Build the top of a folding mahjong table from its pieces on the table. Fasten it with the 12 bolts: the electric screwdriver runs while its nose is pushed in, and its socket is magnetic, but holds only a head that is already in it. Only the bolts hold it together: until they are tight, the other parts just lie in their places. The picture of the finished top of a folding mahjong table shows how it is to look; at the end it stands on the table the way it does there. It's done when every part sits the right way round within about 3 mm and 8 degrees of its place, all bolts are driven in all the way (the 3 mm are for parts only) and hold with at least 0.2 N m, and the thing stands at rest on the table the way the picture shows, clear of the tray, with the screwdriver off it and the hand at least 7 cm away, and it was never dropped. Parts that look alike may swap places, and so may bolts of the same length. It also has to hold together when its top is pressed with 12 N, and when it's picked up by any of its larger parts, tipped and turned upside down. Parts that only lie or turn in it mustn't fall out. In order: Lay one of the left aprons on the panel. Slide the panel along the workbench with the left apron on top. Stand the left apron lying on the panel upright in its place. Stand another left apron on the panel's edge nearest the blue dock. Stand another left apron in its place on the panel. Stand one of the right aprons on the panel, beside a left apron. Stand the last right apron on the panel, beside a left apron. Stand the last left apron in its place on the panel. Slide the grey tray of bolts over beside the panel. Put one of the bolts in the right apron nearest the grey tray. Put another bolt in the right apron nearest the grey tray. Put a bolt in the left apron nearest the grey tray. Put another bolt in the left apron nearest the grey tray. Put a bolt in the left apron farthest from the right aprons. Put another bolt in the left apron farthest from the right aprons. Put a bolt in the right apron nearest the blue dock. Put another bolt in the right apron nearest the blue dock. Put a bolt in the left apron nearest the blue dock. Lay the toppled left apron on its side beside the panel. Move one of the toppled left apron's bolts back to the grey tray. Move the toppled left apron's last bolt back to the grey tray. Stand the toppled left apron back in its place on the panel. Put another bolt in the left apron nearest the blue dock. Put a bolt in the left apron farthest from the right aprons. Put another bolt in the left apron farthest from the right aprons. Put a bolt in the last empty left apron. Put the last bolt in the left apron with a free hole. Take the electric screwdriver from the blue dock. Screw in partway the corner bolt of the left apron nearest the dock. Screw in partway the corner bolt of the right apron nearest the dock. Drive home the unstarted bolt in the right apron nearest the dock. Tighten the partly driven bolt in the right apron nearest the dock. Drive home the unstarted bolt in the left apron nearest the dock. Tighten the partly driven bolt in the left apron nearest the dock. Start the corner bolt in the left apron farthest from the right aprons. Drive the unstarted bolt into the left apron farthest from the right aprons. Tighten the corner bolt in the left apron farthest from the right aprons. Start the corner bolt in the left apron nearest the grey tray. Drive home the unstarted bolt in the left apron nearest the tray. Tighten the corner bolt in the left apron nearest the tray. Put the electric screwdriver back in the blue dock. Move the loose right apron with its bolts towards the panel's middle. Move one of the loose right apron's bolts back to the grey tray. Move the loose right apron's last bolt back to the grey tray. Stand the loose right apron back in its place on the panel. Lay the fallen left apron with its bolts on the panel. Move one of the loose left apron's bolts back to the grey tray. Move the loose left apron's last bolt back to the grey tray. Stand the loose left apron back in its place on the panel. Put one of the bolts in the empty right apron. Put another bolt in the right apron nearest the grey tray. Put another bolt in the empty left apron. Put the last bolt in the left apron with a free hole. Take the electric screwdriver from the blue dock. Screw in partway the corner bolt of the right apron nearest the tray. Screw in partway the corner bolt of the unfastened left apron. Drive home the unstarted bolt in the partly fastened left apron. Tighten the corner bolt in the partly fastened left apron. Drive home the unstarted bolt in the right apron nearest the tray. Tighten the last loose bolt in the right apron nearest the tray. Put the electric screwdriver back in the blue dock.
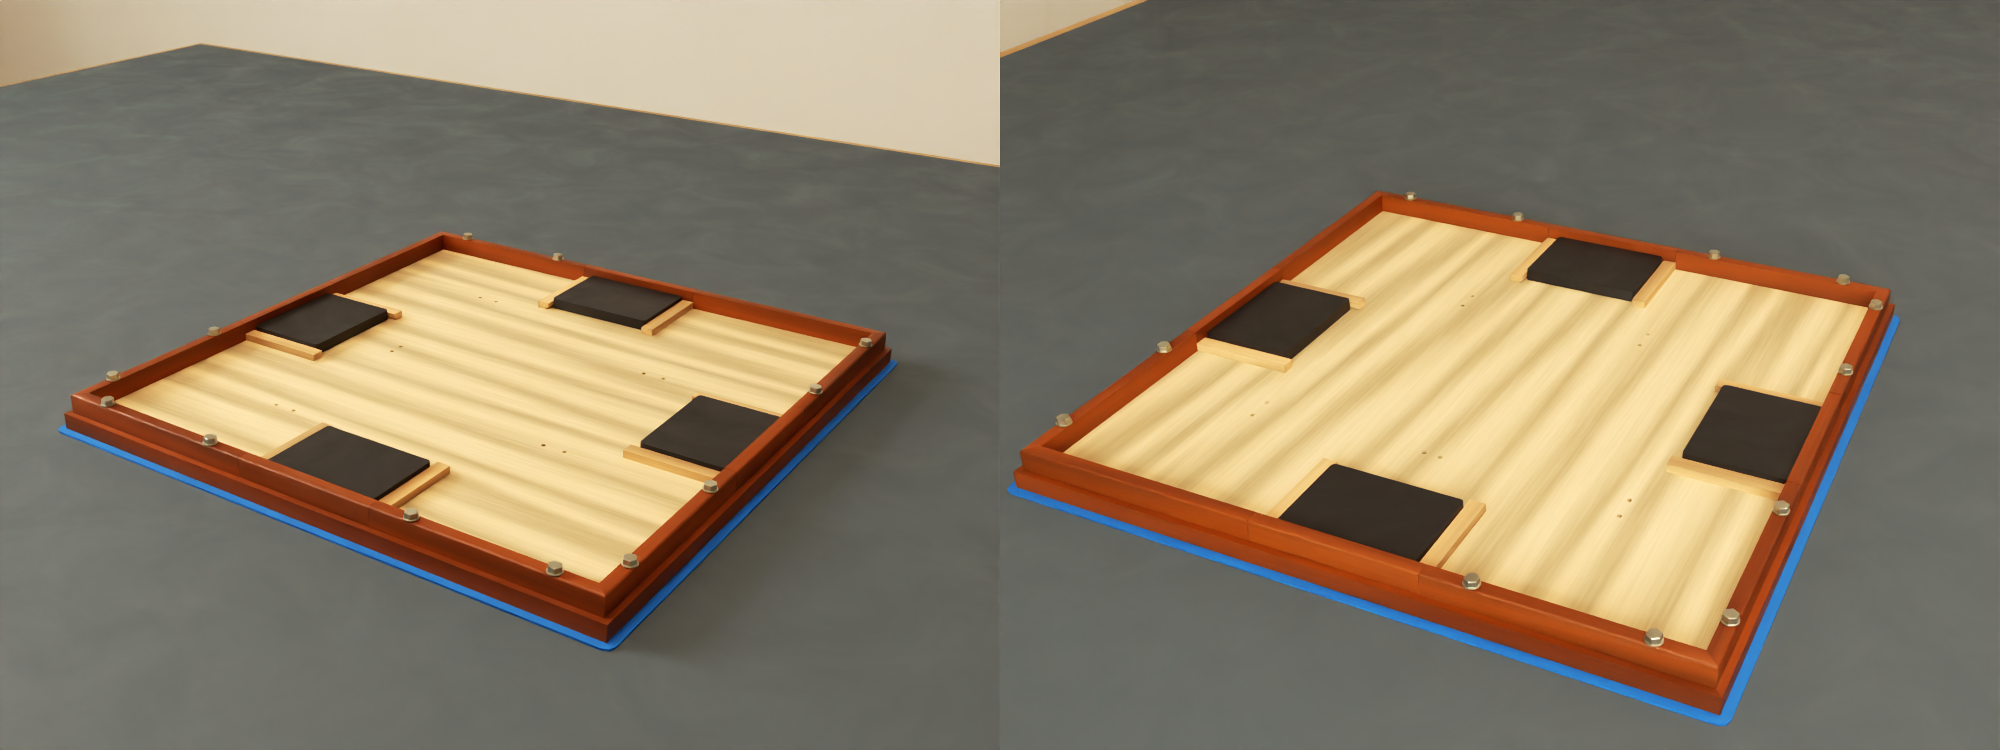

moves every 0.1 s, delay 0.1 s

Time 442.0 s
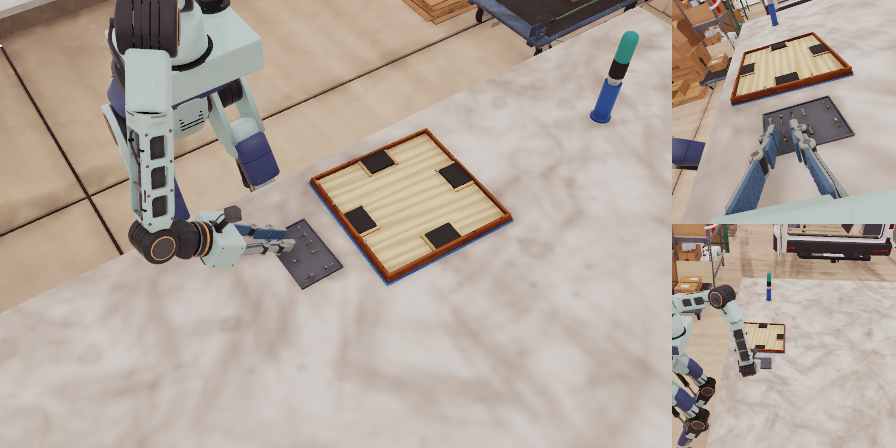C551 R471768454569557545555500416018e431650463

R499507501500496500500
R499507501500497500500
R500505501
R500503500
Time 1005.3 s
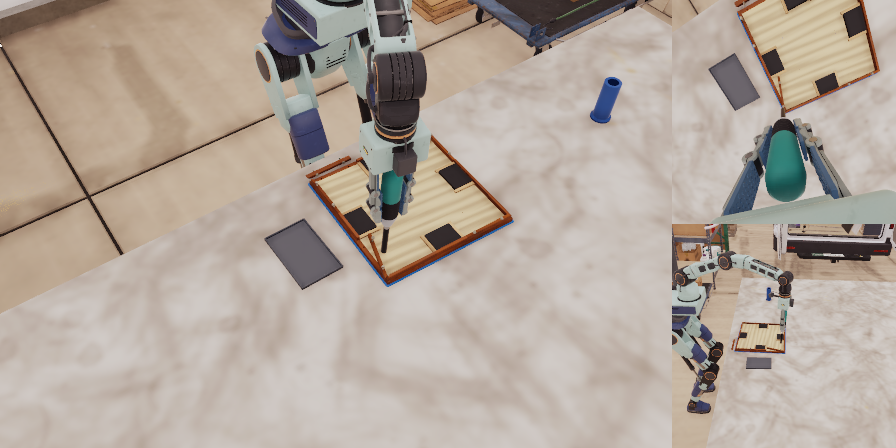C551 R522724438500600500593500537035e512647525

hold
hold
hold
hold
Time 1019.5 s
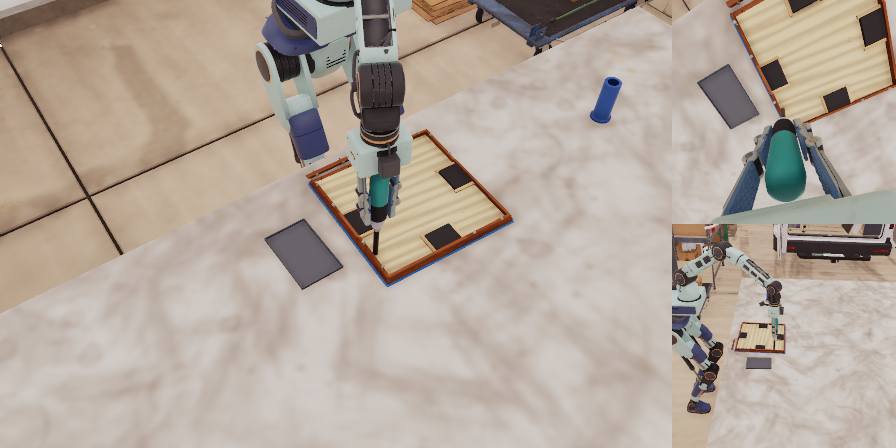C551 R518739449502600497593499537035e510634533

hold
hold
hold
hold
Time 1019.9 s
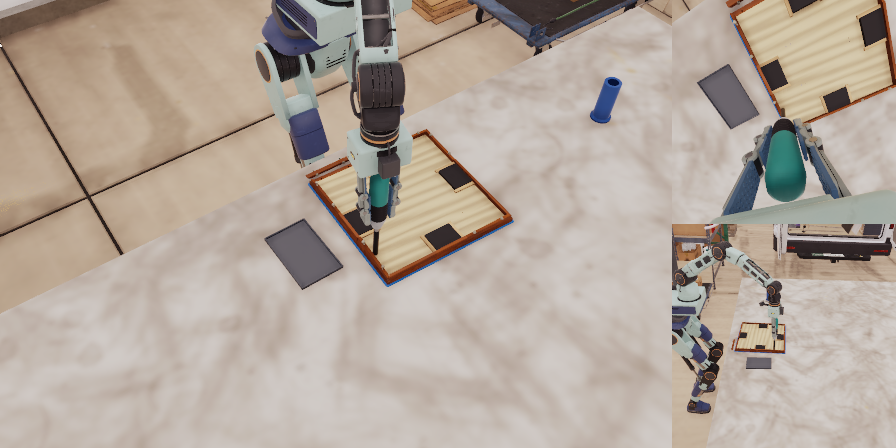C551 R518739449502600497593499537035e510634533

hold
hold
hold
hold
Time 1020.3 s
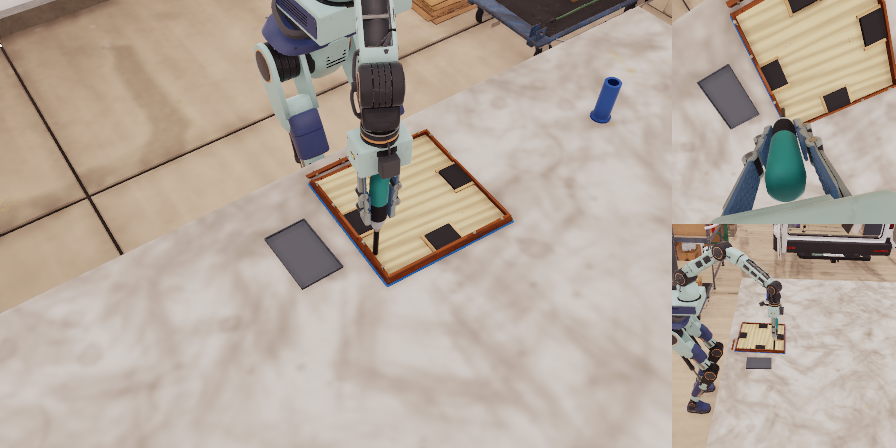C551 R518739449502600497593499537035e510634533

hold
hold
hold
hold
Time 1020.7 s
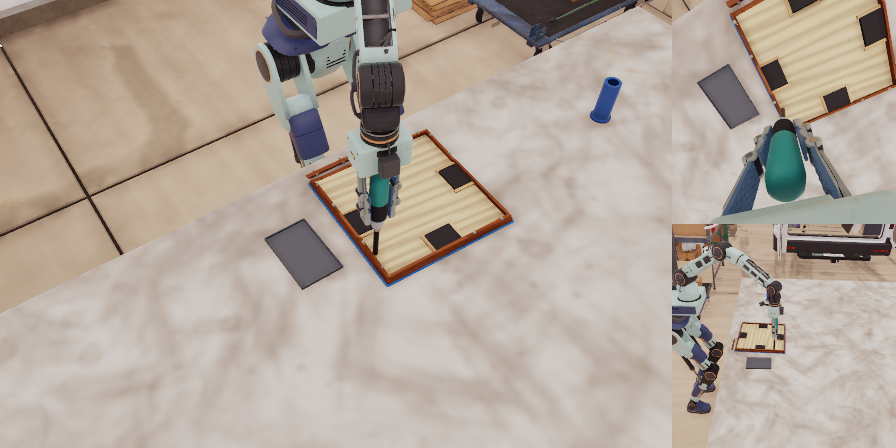C551 R518739449502600497593499537035e510634533

hold
hold
hold
hold
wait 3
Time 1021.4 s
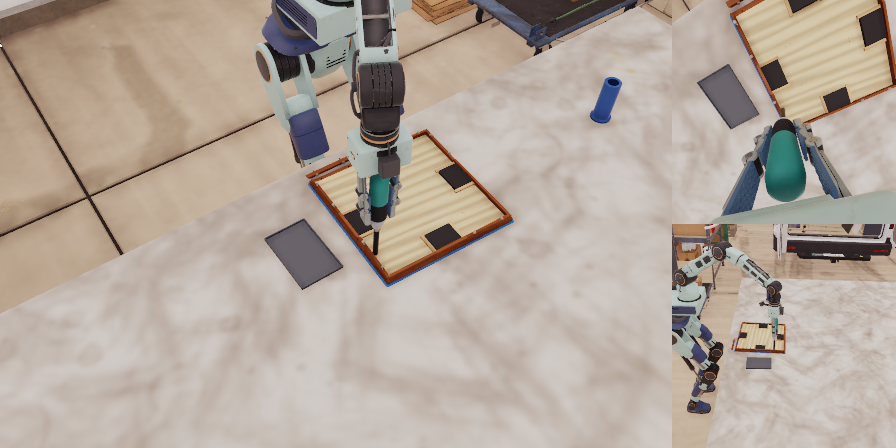C551 R518739449502600497593499537035e510634533

hold
hold
hold
hold
hold
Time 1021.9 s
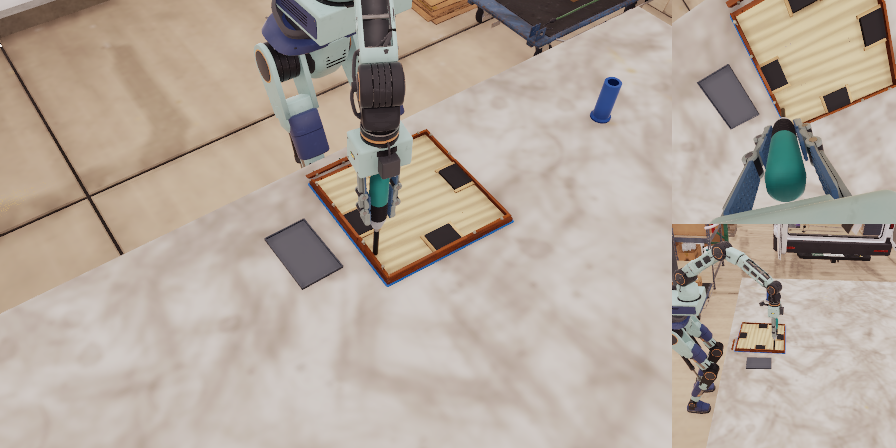C551 R518739449502600497593499537035e510634533

hold
hold
hold
hold
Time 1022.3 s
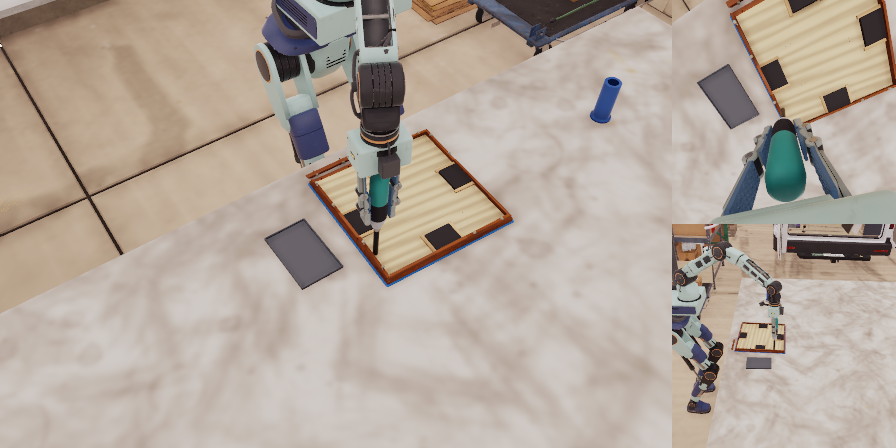C551 R518739449502600497593499537035e510634533

hold
hold
hold
hold
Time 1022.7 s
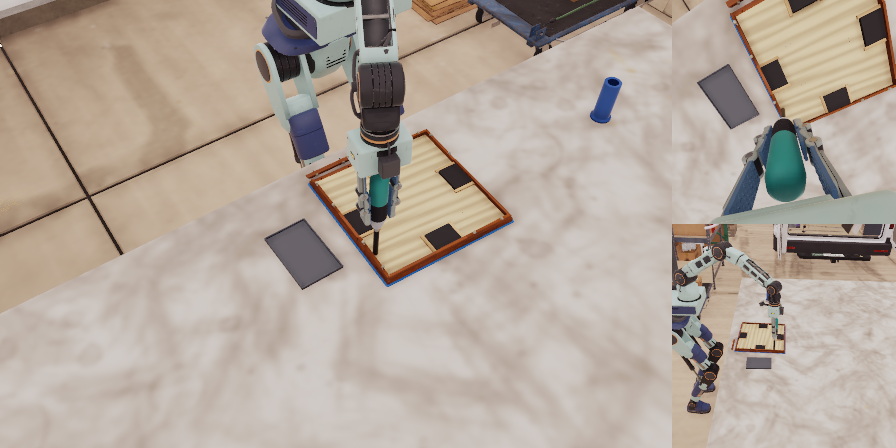C551 R518739449502600497593499537035e510634533

hold
hold
hold
hold
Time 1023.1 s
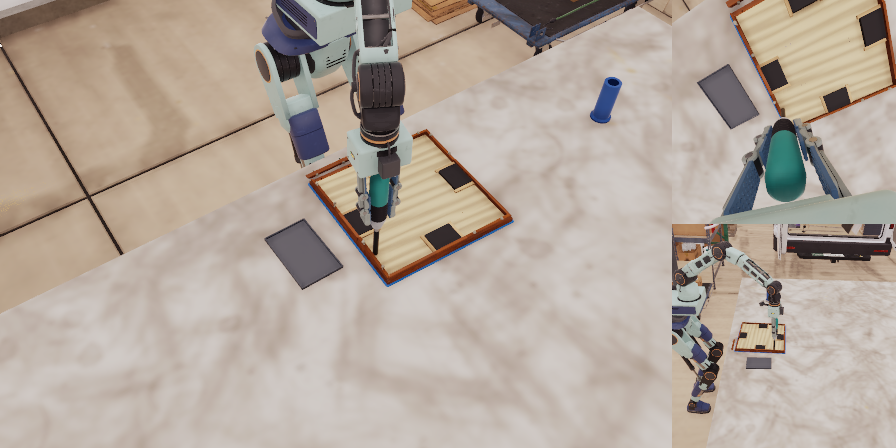C551 R518739449502600497593499537035e510634533

hold
hold
hold
hold
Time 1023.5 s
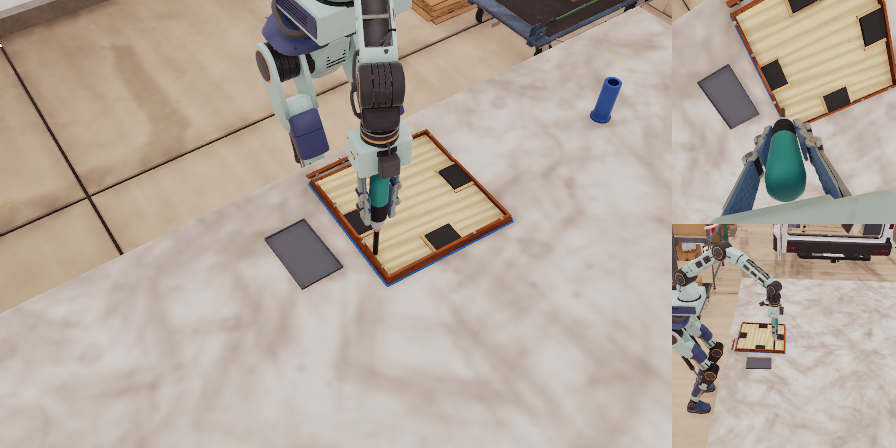C551 R518739449502600497593499537035e510634533

hold
R500498500
R500496501
R500493502
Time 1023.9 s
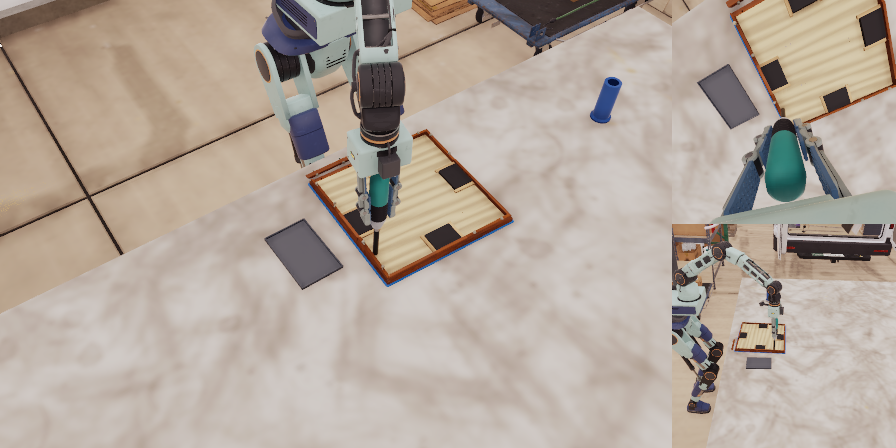C551 R518738449502600497593499537035e510634533

R500491504
R500488505
R499486505
R498488503
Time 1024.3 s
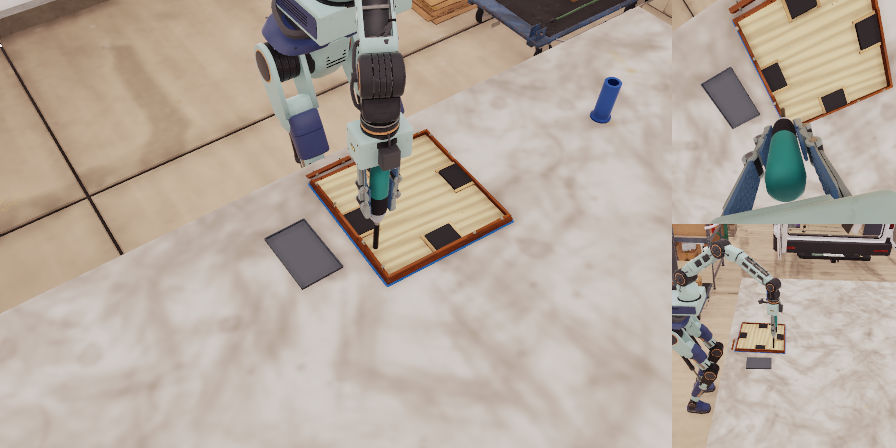C551 R518735451502600496593499537035e510632534

R498492502
R499496501
hold
hold
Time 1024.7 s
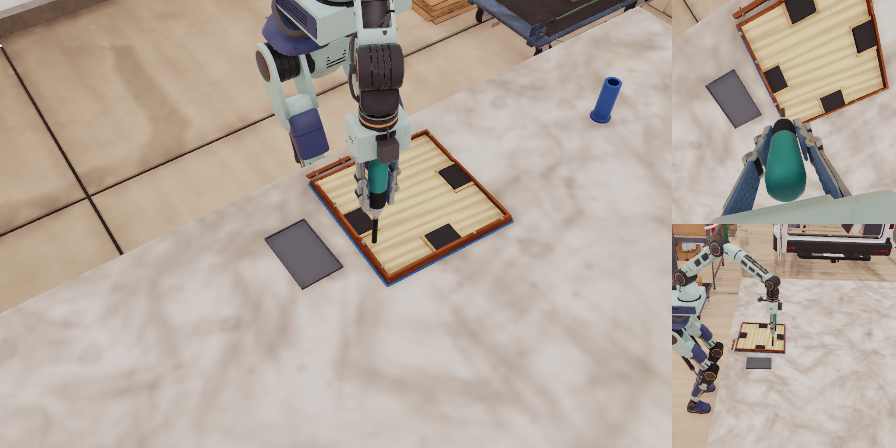C551 R518732452502600497593499537035e509630536

hold
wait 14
R496498502500496500500
R491498505500492500500
R488500506500490499500
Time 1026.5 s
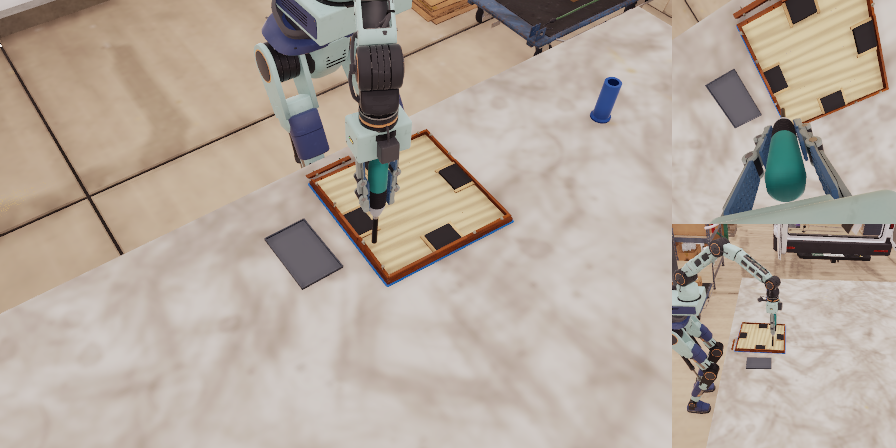C551 R517732452502600497592499539035e509630536

R488502507500490499500
R492502504500493500500
R497502502
hold
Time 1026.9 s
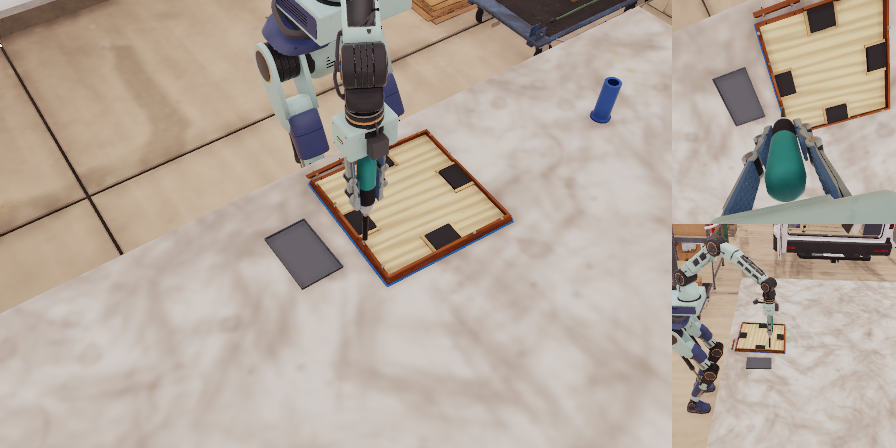C551 R513733454504600497586498551035e505628537

hold
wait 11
R499499500
hold
hold
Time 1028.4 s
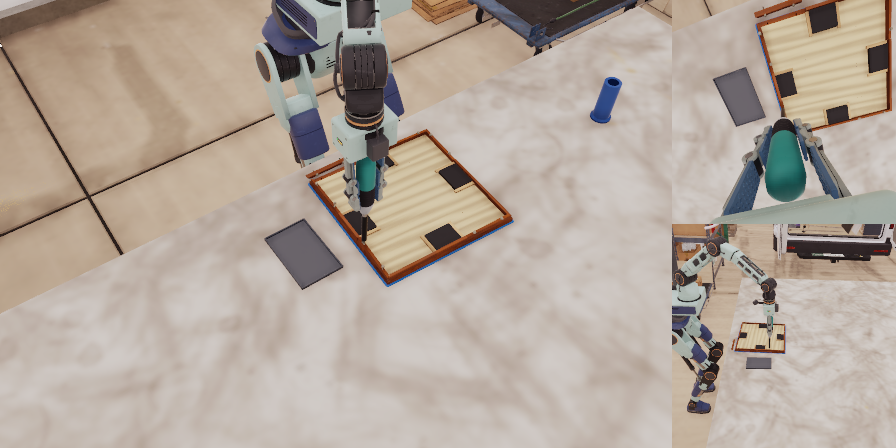C551 R512734454503600497586499551035e505628537

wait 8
R499499500
R499502500
R500503500
hold
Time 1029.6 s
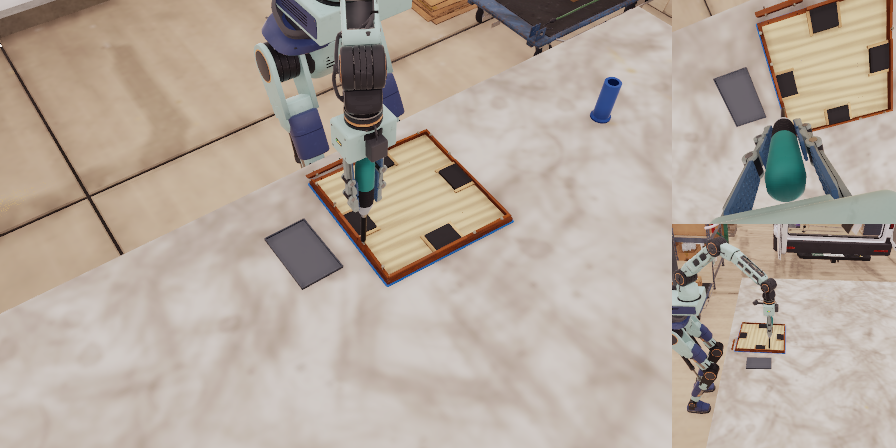C551 R512734454503600497586499551035e505629537

hold
hold
hold
R500499501
hold
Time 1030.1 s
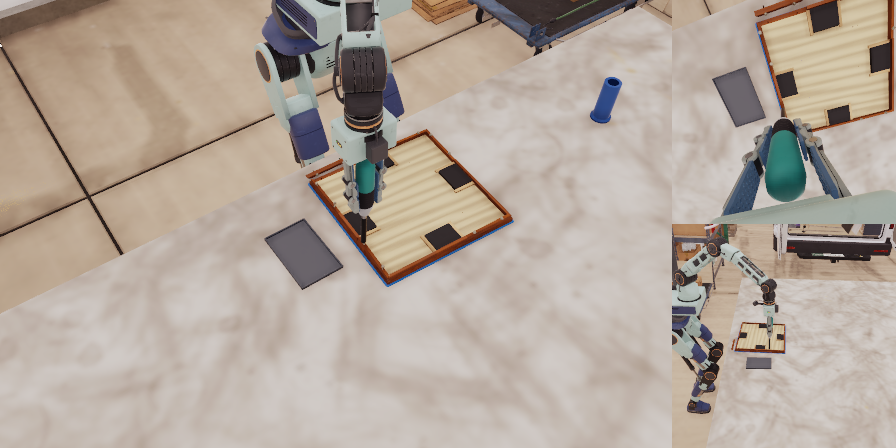C551 R512735454503600497586499551035e505629536

hold
hold
hold
hold
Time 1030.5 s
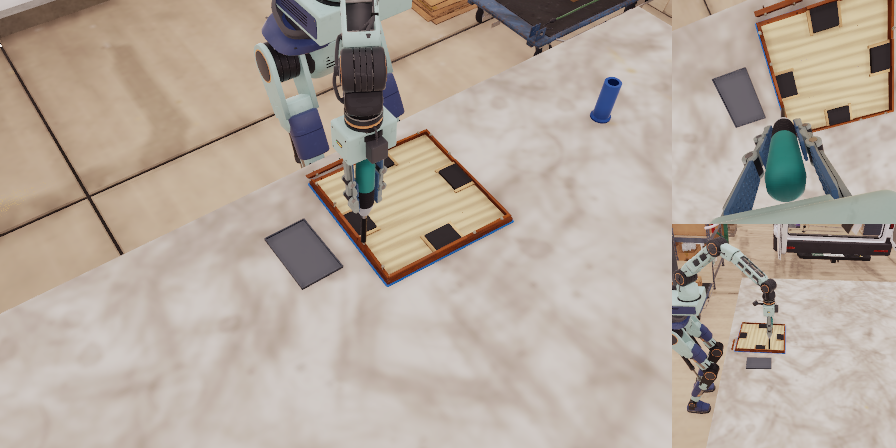C551 R512735454503600497586499551035e505629537

hold
hold
hold
hold
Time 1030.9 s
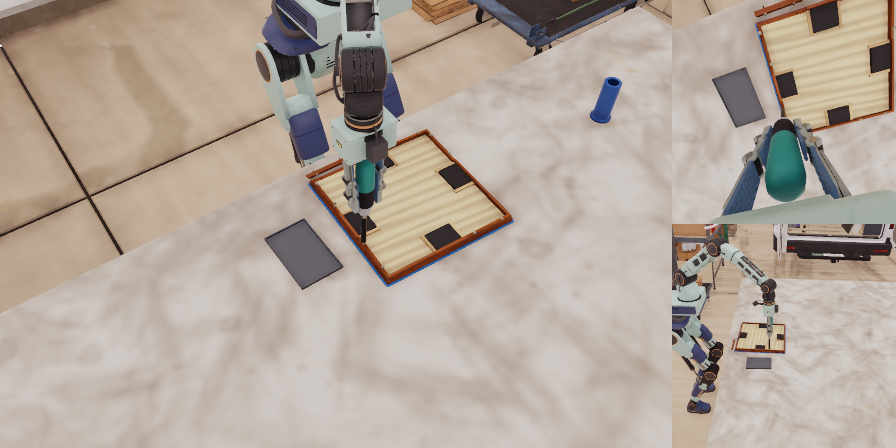C551 R512735454503600497586499551035e505629537

hold
R501499500
hold
hold
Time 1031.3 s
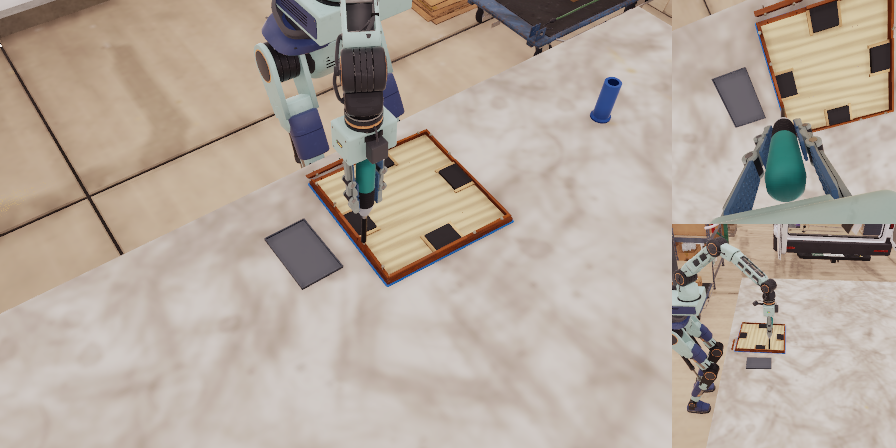C551 R513735454503600497586499551035e506629536

R500498500
hold
hold
R500501500
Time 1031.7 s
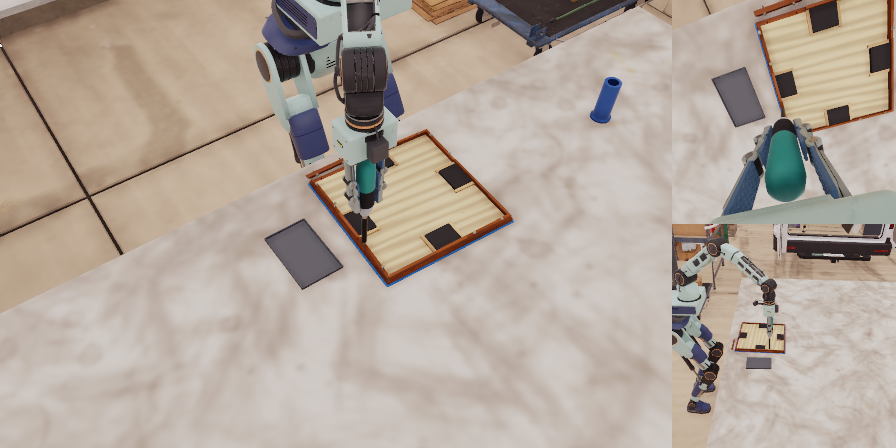C551 R513735454503600497586499551035e506629536

R500505500
R500509500
R500510500
hold
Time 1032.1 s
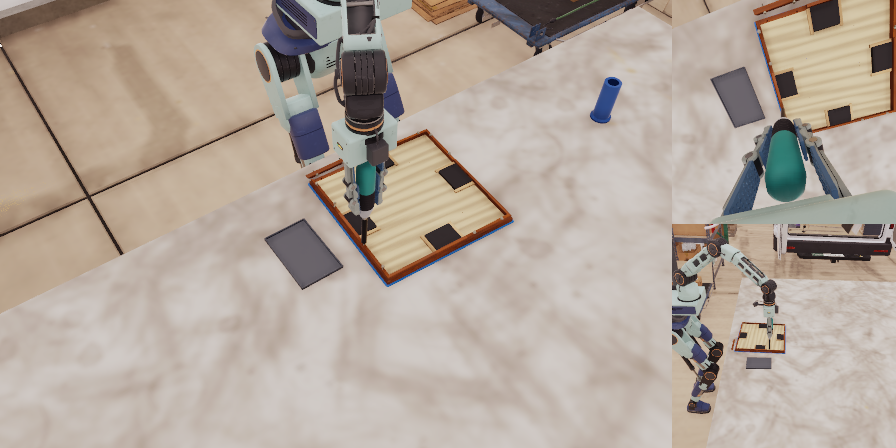C551 R513737454503600497586499551035e506630536

R500507500
hold
hold
hold
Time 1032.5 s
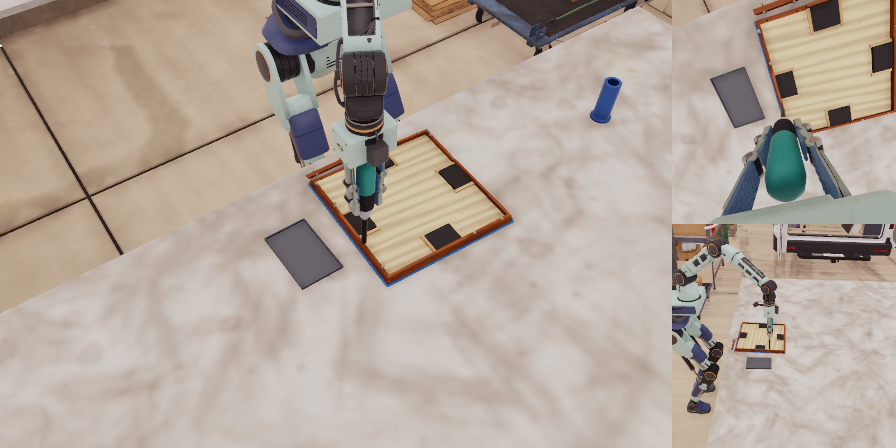C551 R513737454503600497586499551035e506630535

hold
R500507500
hold
hold
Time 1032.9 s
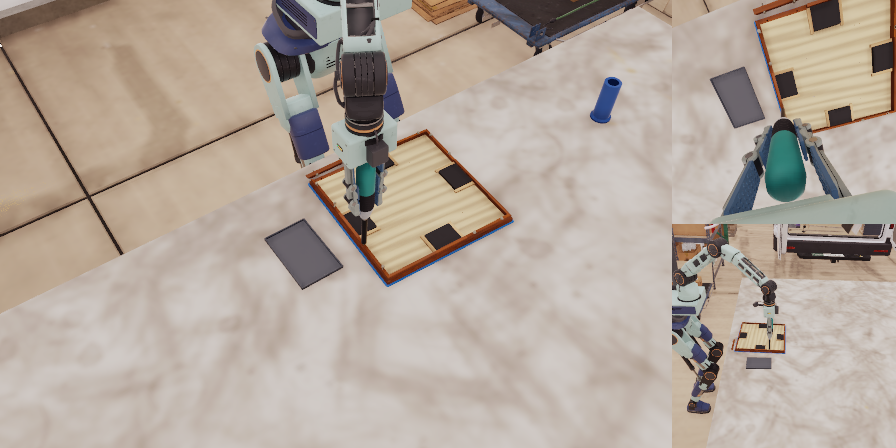C551 R513737454503600497586499551035e506630535

hold
hold
R500507500
hold
